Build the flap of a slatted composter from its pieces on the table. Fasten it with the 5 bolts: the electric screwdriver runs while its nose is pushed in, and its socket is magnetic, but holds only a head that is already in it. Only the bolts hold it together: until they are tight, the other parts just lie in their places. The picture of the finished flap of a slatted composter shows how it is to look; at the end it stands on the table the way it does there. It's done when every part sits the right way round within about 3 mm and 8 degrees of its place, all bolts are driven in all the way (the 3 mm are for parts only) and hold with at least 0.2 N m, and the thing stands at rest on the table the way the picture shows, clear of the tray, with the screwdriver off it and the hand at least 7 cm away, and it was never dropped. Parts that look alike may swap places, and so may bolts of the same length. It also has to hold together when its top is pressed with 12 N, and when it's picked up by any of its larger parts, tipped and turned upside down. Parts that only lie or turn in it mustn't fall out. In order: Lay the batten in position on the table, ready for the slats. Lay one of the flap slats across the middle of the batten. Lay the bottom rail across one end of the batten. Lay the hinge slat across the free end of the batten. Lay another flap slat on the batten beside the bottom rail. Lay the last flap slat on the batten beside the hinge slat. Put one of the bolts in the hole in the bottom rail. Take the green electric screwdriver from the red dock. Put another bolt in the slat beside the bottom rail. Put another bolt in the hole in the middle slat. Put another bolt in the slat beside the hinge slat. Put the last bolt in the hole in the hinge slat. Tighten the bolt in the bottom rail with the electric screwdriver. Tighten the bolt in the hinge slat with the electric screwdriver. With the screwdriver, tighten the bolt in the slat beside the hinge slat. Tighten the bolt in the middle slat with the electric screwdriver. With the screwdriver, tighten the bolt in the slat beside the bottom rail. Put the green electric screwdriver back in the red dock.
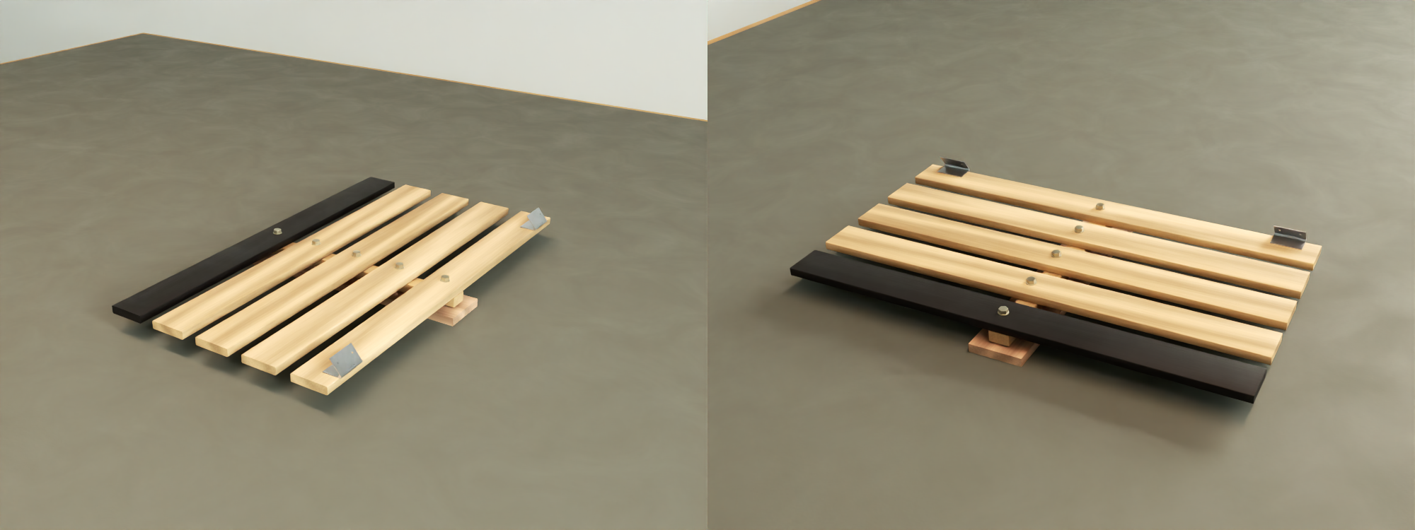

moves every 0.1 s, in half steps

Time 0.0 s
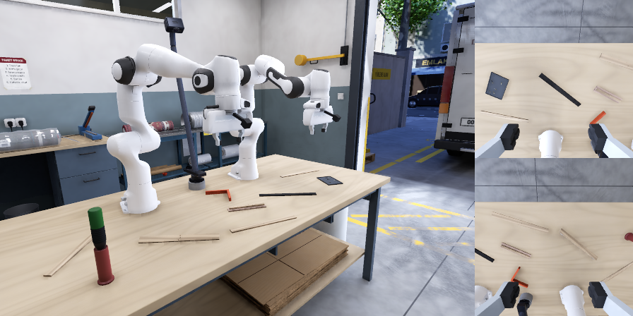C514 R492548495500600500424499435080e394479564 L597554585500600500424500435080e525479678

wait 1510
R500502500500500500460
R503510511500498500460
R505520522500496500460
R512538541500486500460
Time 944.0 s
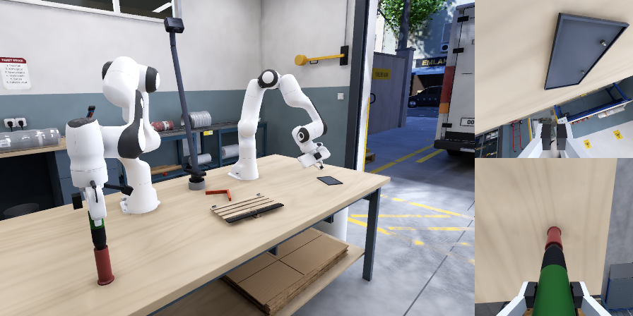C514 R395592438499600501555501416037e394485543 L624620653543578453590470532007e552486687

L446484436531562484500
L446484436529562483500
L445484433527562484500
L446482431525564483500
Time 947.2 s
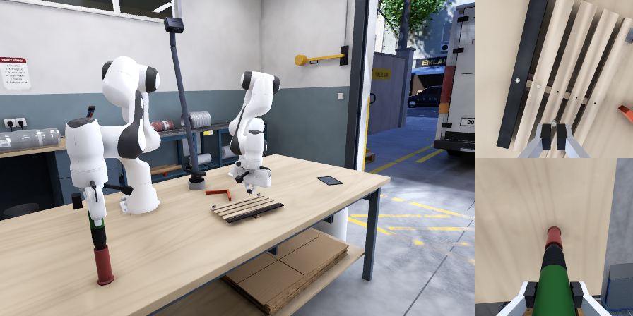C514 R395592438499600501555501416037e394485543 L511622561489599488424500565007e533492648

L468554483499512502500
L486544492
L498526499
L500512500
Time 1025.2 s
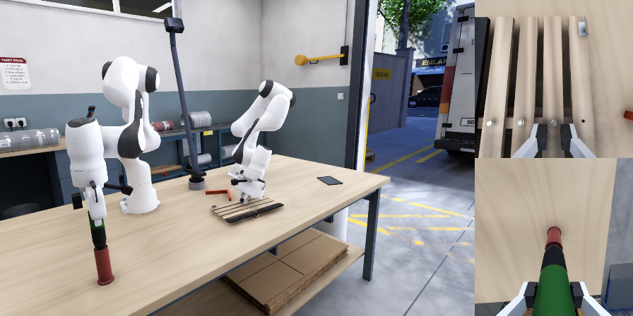C514 R395592438499600501555501416037e394485543 L503635568459587474446500584015e556508643

L502492501
L504480500502500501505
L511464505
L520452513500500500500
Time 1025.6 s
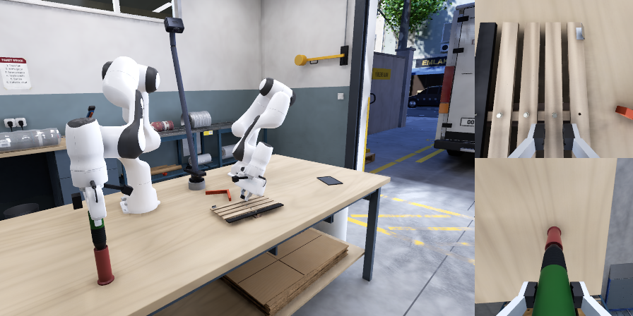C514 R395592438499600501555501416037e394485543 L505630569459587474446500584020e557506646

L545450523500502493500
L571458530504502486500
L594472535505504480500
L605488539506504478500
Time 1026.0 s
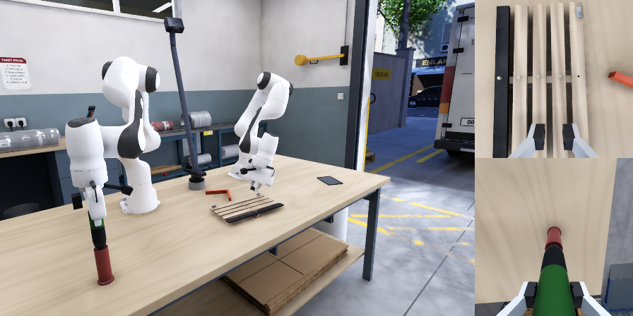C514 R395592438499600501555501416037e394485543 L520622575468592476448504585020e555496659

L610496542508504476500
L607496543509504475500
L606494545509504475500
L605496546510504473500
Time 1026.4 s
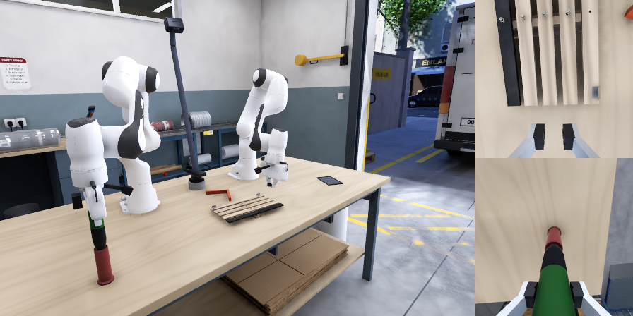C514 R395592438499600501555501416037e394485543 L542621584484597482452508587020e549489667

L600498551511504474500
L597496553510504476500
L595494559509504475500
L595492563510504473500
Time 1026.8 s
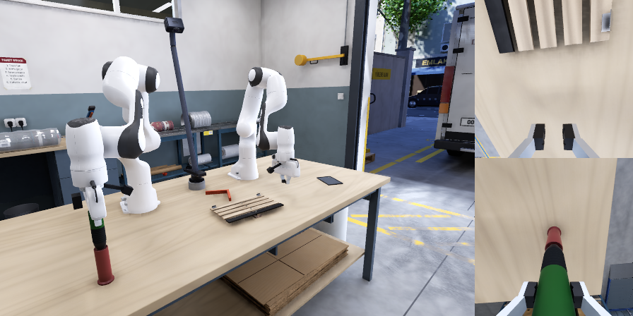C514 R395592438499600501555501416037e394485543 L562621596501599489456510589020e543485671

L591492566511504474500
L588490566511504474500
L586490570511504474500
L586492577511504474500
